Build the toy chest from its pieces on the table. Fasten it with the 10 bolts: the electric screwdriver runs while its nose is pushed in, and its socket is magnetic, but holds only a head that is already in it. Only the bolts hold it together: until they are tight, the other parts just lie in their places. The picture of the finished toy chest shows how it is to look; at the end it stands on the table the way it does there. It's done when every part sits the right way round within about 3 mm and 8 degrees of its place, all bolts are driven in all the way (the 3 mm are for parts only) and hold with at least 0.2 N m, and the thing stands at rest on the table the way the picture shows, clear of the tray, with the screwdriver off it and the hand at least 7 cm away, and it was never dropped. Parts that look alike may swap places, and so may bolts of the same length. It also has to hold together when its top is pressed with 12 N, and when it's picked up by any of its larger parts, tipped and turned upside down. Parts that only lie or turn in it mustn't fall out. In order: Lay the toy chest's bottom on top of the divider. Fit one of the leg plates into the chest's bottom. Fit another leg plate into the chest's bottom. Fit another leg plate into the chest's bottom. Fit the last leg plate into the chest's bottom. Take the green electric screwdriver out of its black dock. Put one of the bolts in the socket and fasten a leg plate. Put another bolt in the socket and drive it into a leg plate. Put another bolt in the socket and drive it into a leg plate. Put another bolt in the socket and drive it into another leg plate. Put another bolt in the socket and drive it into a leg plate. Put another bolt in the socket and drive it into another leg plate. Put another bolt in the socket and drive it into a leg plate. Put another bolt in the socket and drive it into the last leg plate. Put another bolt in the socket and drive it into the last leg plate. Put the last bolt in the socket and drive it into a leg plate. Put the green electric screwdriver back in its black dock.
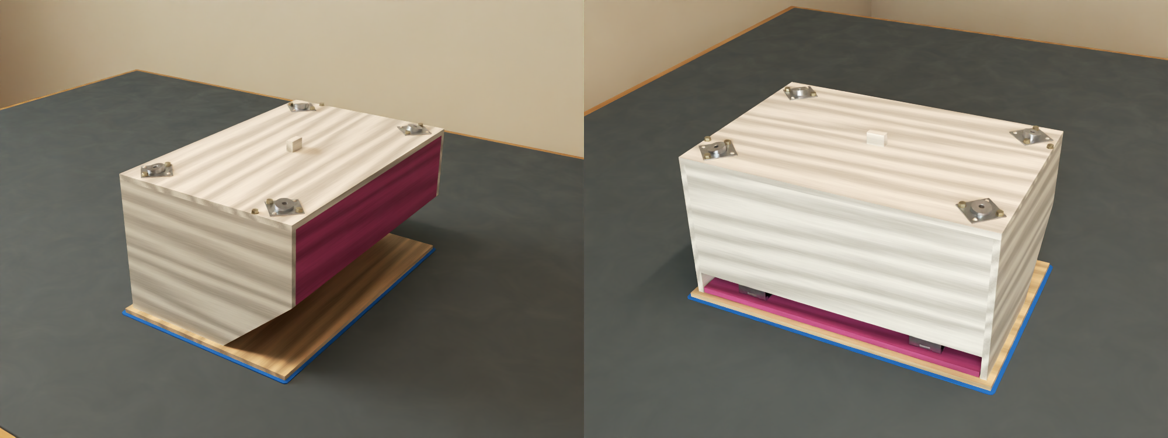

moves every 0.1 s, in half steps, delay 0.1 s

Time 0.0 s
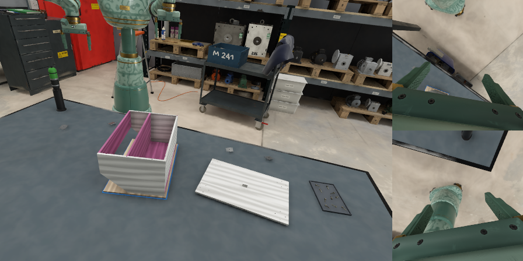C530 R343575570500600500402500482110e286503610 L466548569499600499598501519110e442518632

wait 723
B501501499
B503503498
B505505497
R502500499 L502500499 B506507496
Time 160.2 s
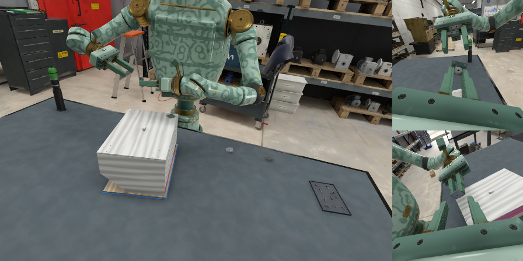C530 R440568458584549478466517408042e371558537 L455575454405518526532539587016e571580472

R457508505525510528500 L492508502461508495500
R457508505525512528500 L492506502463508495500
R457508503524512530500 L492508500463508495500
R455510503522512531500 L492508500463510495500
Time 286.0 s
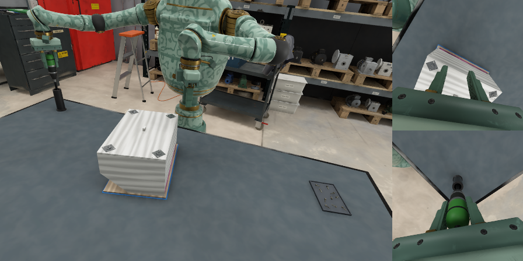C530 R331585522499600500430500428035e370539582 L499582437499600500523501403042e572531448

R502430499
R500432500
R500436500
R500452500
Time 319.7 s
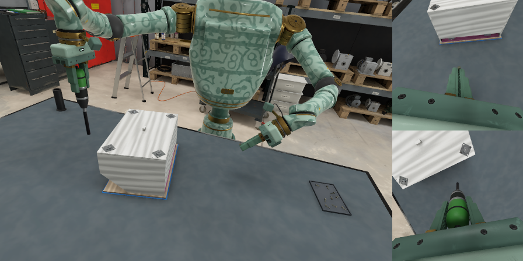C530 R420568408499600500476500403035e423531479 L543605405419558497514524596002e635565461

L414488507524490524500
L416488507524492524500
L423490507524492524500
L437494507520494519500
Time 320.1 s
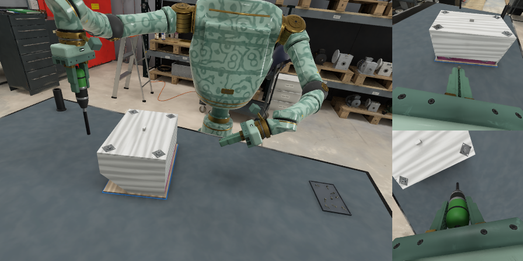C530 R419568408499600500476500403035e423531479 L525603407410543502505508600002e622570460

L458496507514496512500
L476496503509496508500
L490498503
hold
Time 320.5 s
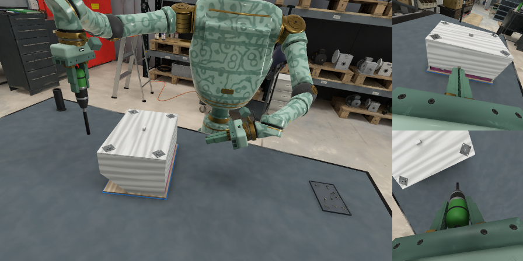C530 R419568408499600500476500403035e423531479 L519603407407537502503500600002e616572461

hold
hold
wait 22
R507490502500502500500
R515482502500504500500
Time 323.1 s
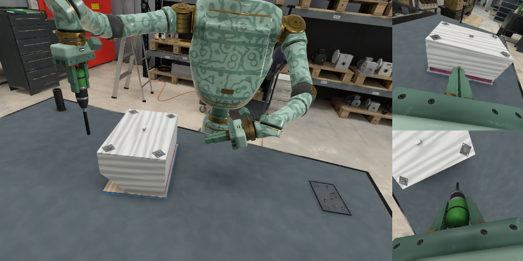C530 R420567408500600500475500403035e423530479 L519603408407537502503501600002e617572461

R532470501500510500500
R551456501500516500500
R569448500500522500500
R588444500499526498500
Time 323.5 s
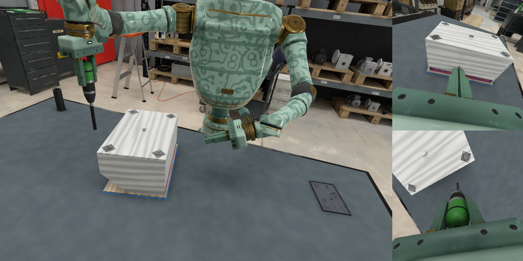C530 R432558408499600500462500407035e423526477 L519603408407537502503501600002e617572461

R598448499500528500500
R602454500500528500500
R604458499499528498500
R606462499499528498500
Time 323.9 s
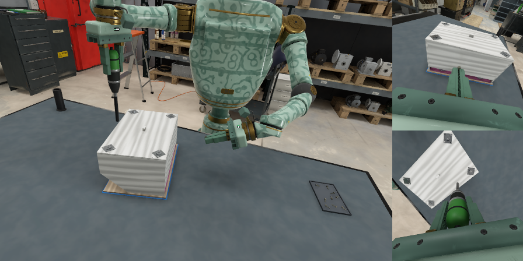C530 R453549408499600499444499417035e426518473 L519603408407537502503501600002e617572461

R607466501501528498500 L500498500
R609470500502528499500
R609474500500528500500e545472461
R609478500498526499500
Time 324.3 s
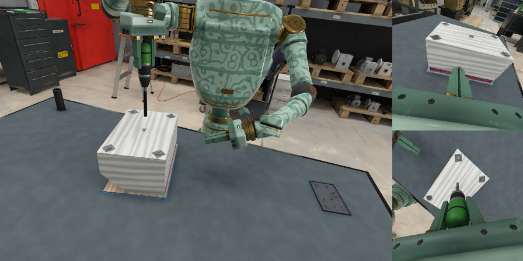C530 R473544408499600500430499429035e435510465 L519603407407537502503501600002e616571461

R611484500499526498500
R611492500500528500500
R610500498500528500500
R610508498499528498500
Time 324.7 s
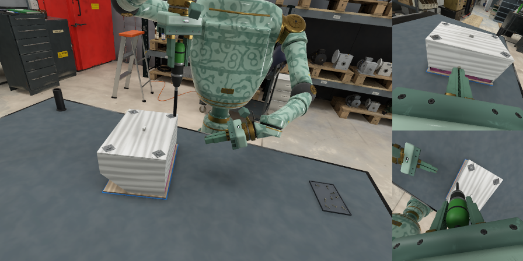C530 R497543408499600500417499444035e447505456 L519603407407537502503501600002e616571461

R602522498499526498500
R592536499499526498500e560516469
R567546500499522498500
R540550500499518498500
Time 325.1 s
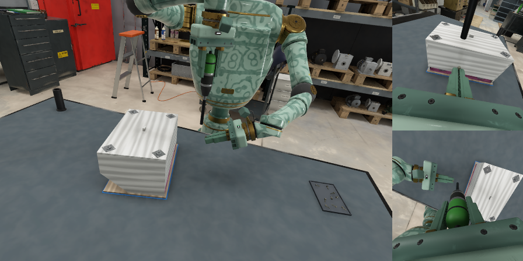C530 R516550407500600500408500461035e459507450 L519603407407537502503501600002e616571461

R515538502
R503524503500504500500
R499510502
R499506502
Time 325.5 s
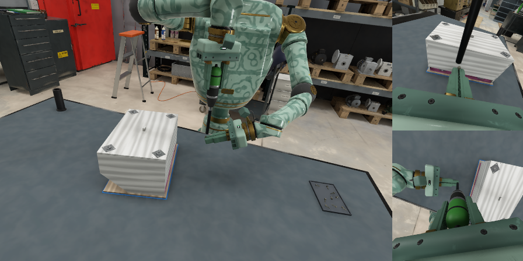C530 R518557408500600500406500465035e460511449 L519603407407537502503501600002e616571461

R501502502
R501500502
hold
R501498502 L501498502
hold
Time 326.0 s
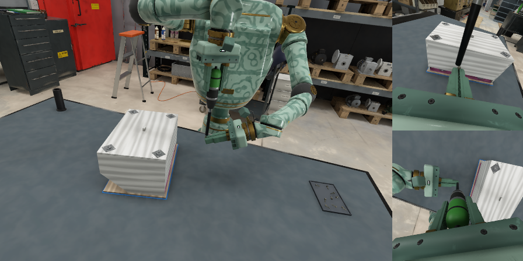C530 R518558408500600500406500465035e460511449 L519603407407537502503501600002e616571461

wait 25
R499498502
R497498505
R498500507
R500502506
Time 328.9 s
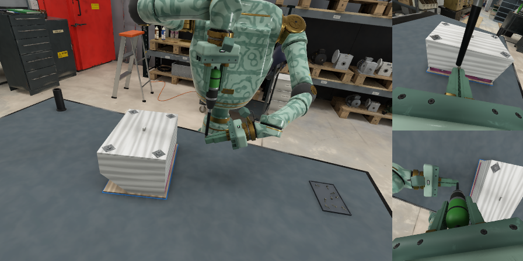C530 R518558408500600500406500465035e459511450 L519603407407537502503501600002e616571461

R499504504
R501504502
R501504502498504501500
R501502502498510501500
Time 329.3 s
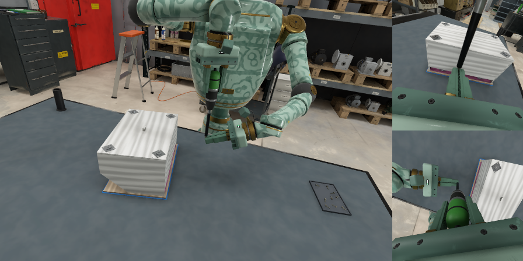C530 R518560409500600499406500467035e459512450 L519603407407537502503501600002e616571461

R501500502500514500500
R500500500500514500500
R501500502500514500500
R501500502500514500500
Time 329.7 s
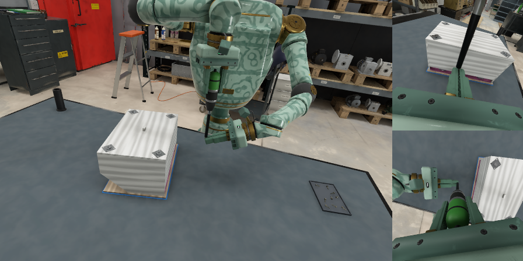C530 R518560409500600500403500476035e459511450 L519603407407537502503501600002e616571461

R501500502500514500500
R501500502500514500500
R501500502500514500500
R501500502500514500500
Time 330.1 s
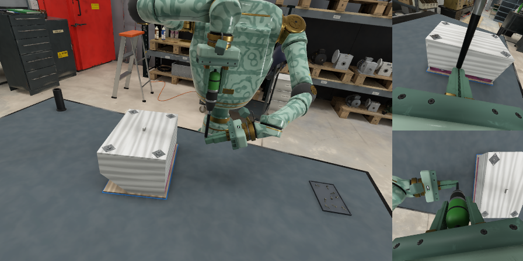C530 R518560409500600500401500486035e459510450 L519603407407538502503501600002e616571461

hold
hold
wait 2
R501500502499502498500
R501498502
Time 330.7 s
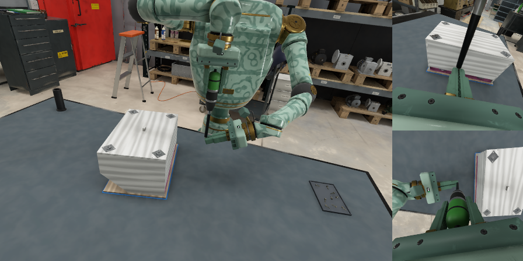C530 R518560409500600500400500490035e459510450 L519603407407538502503501600002e616571461

R501496502
R501496502
R501496504
hold
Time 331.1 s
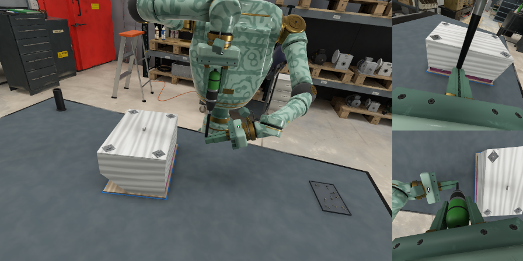C530 R518559409500600500400500491035e459510450 L519603407407537502503501600002e616571461

R499498504
hold
R498500501
hold
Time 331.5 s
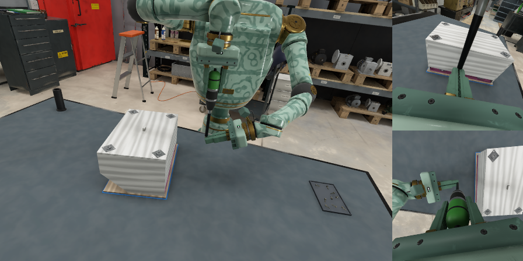C530 R518560409501600500400501491035e459510450 L519603407407537502503501600002e616571461

R500500500
hold
hold
R500500500
hold
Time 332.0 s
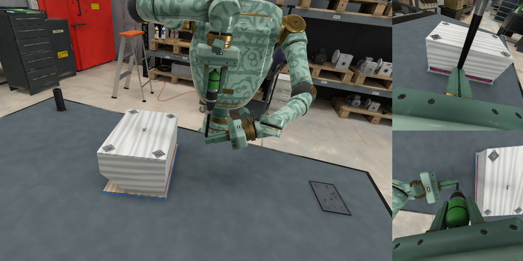C530 R518560409501600500400501491035e459510450 L519603407407537502502501600002e616571461

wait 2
R501498502
R500496500
R498496501
hold
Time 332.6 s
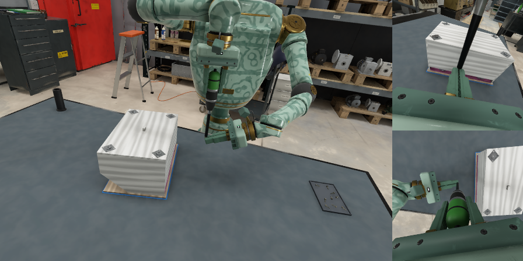C530 R518560409501600500400501491035e459510450 L519603407407537502503501600002e616571461

R498498501
R499498498
R502500499
hold
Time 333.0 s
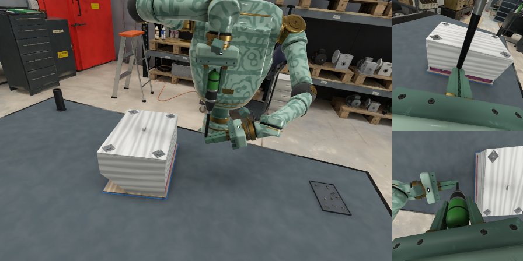C530 R518560409500600500400501491035e459510450 L519603407407537502502501600002e616571461

R501500502
R501500502
L501496502501502502500
R501500502
hold
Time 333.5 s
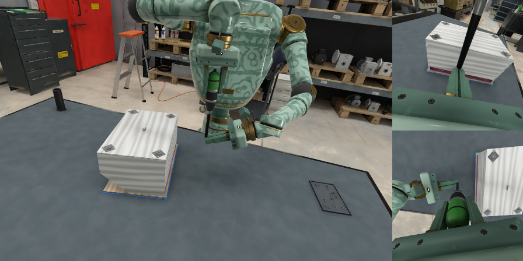C530 R518560409501600500400501491035e459510450 L519603407407537503503500600002e616571461

hold
hold
R501500502498502501500
R501500502498508501500
R498498501500514500500
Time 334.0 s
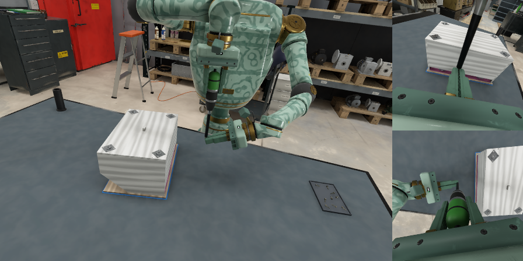C530 R518560409500600500400500493035e459509450 L519603407407537503503500600002e616571461

R498498501500514500500
R500500500498514501500
R501500502498514501500
R501500502498516501500
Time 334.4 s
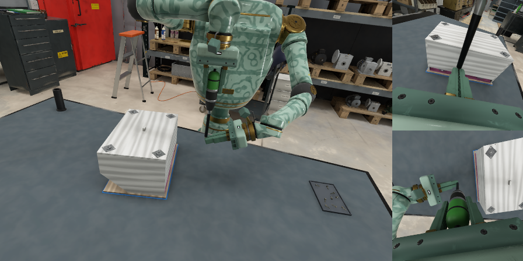C530 R518560409501600500400501504035e459508450 L519603407407537503503500600002e616571461

R501500502500516500500
R500500500500514500500
R500500500498514501500
R501500502498512501500
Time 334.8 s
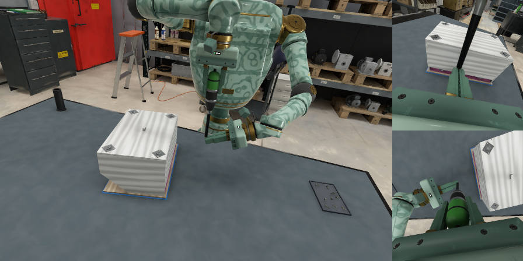C530 R518560409501600500401501515035e459507450 L519603407407537503503500600001e616571461

hold
hold
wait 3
R500498500
R501496502
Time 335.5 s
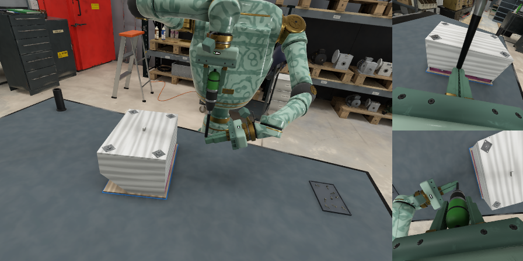C530 R518560409501600500402501517035e459507450 L519603407407537503503500600001e616571461

hold
R501496504
hold
R499498502
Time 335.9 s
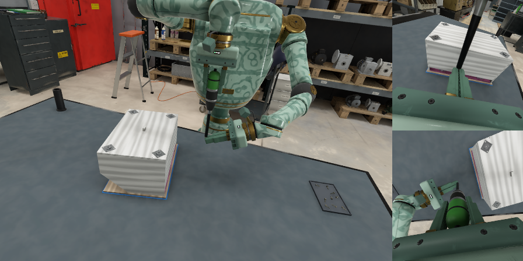C530 R518560409500600499402500517035e459507450 L519603407407537503503500600001e616571461

hold
R498500501
hold
R500500500
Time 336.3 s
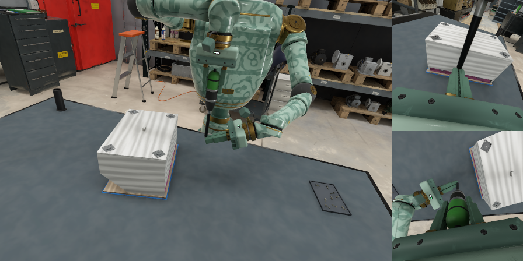C530 R518560409501600500402501517035e458507451 L519603407407537503503500600001e616571461

hold
hold
hold
hold
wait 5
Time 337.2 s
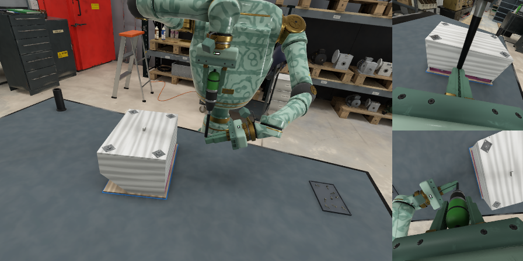C530 R518560409500600500402501517035e459507450 L519603407407537503503500600002e616571461

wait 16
L501498502500500500515
L501498502500500500507
L501500502
hold
hold
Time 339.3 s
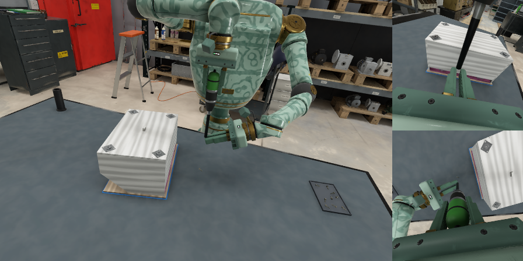C530 R518560409500600499402500517035e459507450 L519603407407537503503500600007e616571461

hold
R501494502
R501486502 L509498501
R500476500 L521498500499500498500
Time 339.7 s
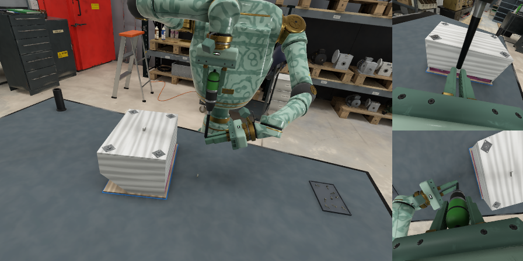C530 R518559409500600499402500517035e459507451 L519603408407537503503500600007e617571461

R490464495 L537500499498500494500
R477458486 L552504499496500489500
R451460471e487492506 L571508501495500478500
R430468457 L590512500495502470500e575466494
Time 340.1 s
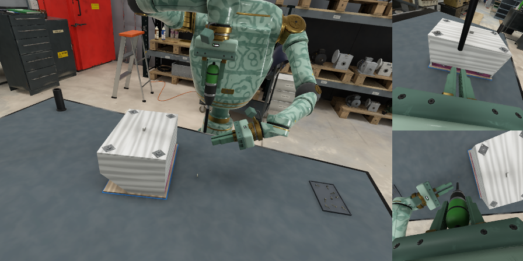C530 R514553407500600499402500517035e457504452 L528603407410543502503502600007e626569461

R417482448 L604514499494502466500
R413494443502500501500 L609518502495502464500
R413500443 L611516500495502462500
R415508447 L611520501495504462500
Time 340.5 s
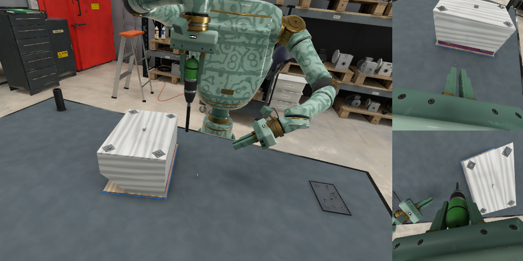C530 R495550394500600501402500517035e455506452 L553607407425566500505505600007e642561461

R417518448 L613520501495504462500
R427528451 L613520499495504462500
R448534466 L615524498497504461500
R469536482 L615526500497504461500
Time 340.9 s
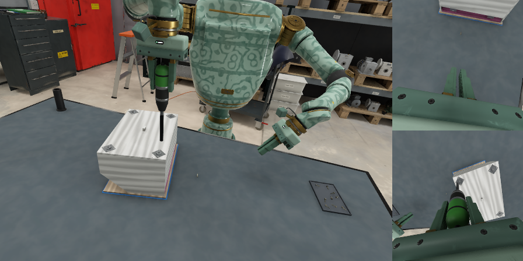C530 R479556384501600501402500517035e456511451 L577612407446584498509507599007e652553463

R488528493 L615526500497504461500
R496516499 L615526500497504461500
R501508502 L613528499497504461500
R501504502 L611532500497504461500
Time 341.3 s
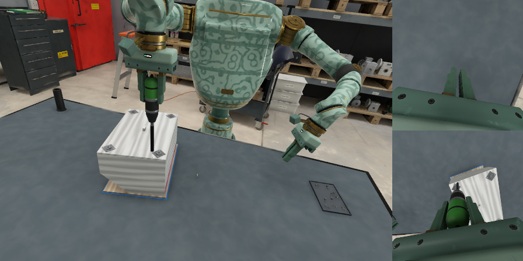C530 R477561383500600501402500517035e456514451 L598616406467595497513507599007e658548466

R501500502 L609536500497506461500
L609542500498506461500
R501498502 L604548499498504461500
L599554501497504461500
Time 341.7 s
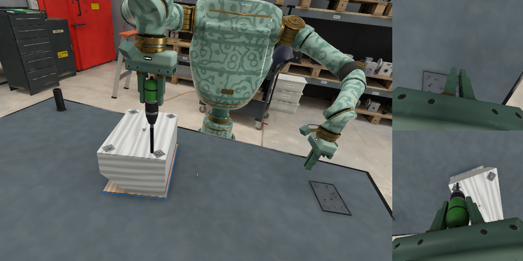C530 R477561383500600501402500517035e456514451 L621625406494600496518505598007e660548467

L578558501498504465500
L555558502499502471500
R501498502 L530546501500502479500
L513532502498502486500
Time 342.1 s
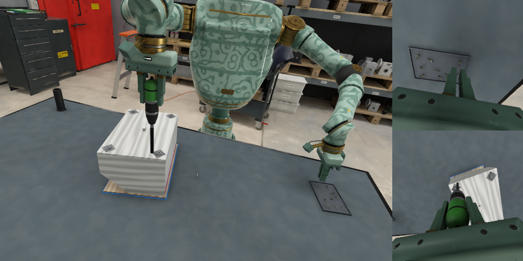C530 R477562383500600501402500517035e456514451 L636637406518598495521501598007e657552467

L504516501
hold
hold
hold
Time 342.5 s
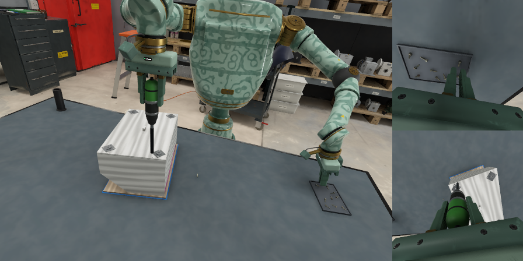C530 R477562383500600501402500517035e456514451 L637640406521598494522501598007e656553466

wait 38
R501498502 L499502502
R501500502 L499510502
R501502502 L501514502
R501502502 L501514502
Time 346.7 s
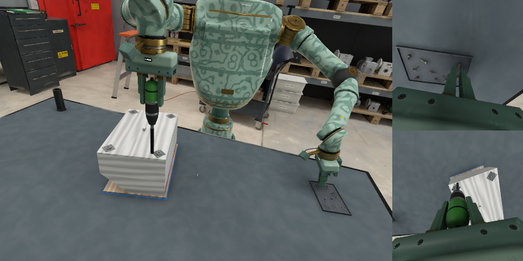C530 R478563383500600501402500517035e456514451 L636642406521598494522501598007e655554466

R501500502 L501512502
R501500502 L501510502
hold
R501500502 L498500501
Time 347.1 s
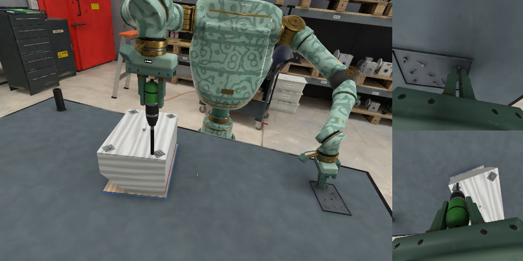C530 R478563383500600501402500517035e456515451 L636644406521598494522501598007e654555466

hold
hold
R501498502
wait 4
R499498502 L501500502500500500492
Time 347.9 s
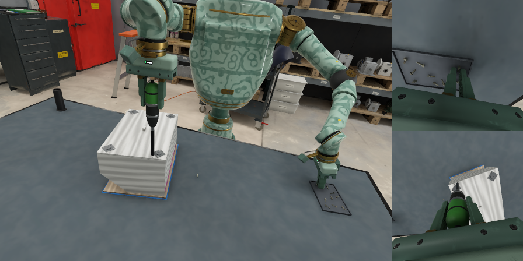C530 R478564383500600501402500517035e455515451 L636644406521598494522501598008e654555466

R499502502
R500508500
R500508500
R501508502
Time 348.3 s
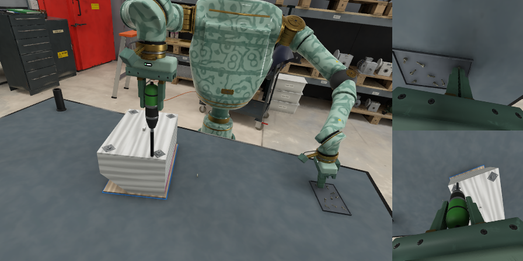C530 R477565383500600501402500517035e455516451 L636644406521598494522501598002e654555466

R501506502
R500504500
R500502500
hold
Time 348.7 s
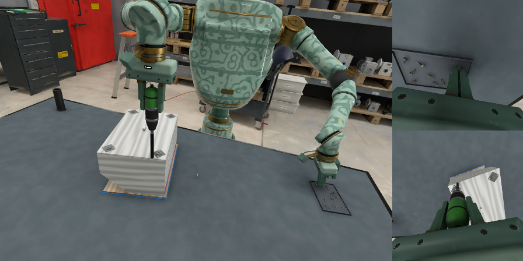C530 R477566383500600501402500517035e455517451 L636644407521598494522501598002e654555466

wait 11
R500504500 L500496500
R500508500 L500486500
R501508502 L498472499501500502500
L492458500501498510500
